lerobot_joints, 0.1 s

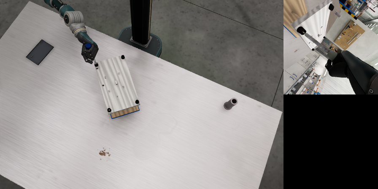R joints 54 43 -62 120 34 -28 -59, 571 44 306, 96 26 -10, -27 95 -13, 0, tips 35 64 102, 20 38 67, 6 37 67, -9 33 62, -22 32 59. Torso joints 693. Base. Camera 885 477 1310, -28 -13 -95, -44 90 1
{"j1.pos": 53.7, "j2.pos": 43.0, "j3.pos": -61.7, "j4.pos": 120.2, "j5.pos": 33.6, "j6.pos": -27.7, "j7.pos": -58.7, "grip.pos": 0, "thumb_x.pos": 35.0, "thumb_y.pos": 64.3, "thumb_z.pos": 102.1, "index_x.pos": 20.0, "index_y.pos": 38.2, "index_z.pos": 67.1, "middle_x.pos": 5.6, "middle_y.pos": 36.9, "middle_z.pos": 67.0, "ring_x.pos": -9.1, "ring_y.pos": 33.3, "ring_z.pos": 61.8, "little_x.pos": -22.2, "little_y.pos": 31.9, "little_z.pos": 59.3, "t1.pos": 692.5, "forward.pos": 0.0, "left.pos": 0.0, "turn_left.pos": 0.0}

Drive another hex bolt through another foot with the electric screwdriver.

{"j1.pos": 54.1, "j2.pos": 42.7, "j3.pos": -61.9, "j4.pos": 119.7, "j5.pos": 33.9, "j6.pos": -27.8, "j7.pos": -58.8, "grip.pos": 0, "thumb_x.pos": 34.5, "thumb_y.pos": 65.4, "thumb_z.pos": 101.4, "index_x.pos": 20.7, "index_y.pos": 44.1, "index_z.pos": 57.5, "middle_x.pos": 5.5, "middle_y.pos": 44.8, "middle_z.pos": 60.0, "ring_x.pos": -10.7, "ring_y.pos": 43.1, "ring_z.pos": 57.8, "little_x.pos": -22.0, "little_y.pos": 39.9, "little_z.pos": 49.2, "t1.pos": 692.6, "forward.pos": 0.0, "left.pos": 0.0, "turn_left.pos": 0.0}
